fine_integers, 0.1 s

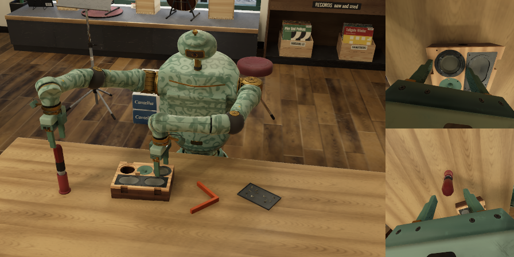R 653 -457 241, 0 1 -100, -100 4 0, 64. L 534 -87 77, 1 1 -100, 99 -16 1, 80. Base. Camera 1926 266 1089, -85 -14 -50, -17 99 1
65340,-45684,24111,-21680,22670,89,6377,53365,-8693,7663,23920,20356,145,7987,0,0,0

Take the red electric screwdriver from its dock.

65315,-45681,24142,-21676,22665,79,6377,53311,-8687,10238,23919,20362,143,7987,0,20,1
